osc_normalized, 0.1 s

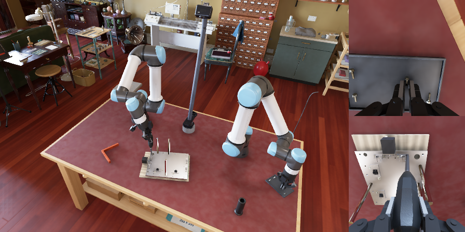R 415 -112 210, -11 32 -94, -94 -34 0, 32. L 265 747 30, 0 0 -100, 53 85 0, 6. Camera 1371 488 1252, -72 -33 -61, -42 91 2

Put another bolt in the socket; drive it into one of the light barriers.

[0.000, 0.000, 0.000, 0.000, 0.000, 0.000, 0.48, -0.004, 0.005, -0.003, 0.000, 0.000, 0.000, 0.81]
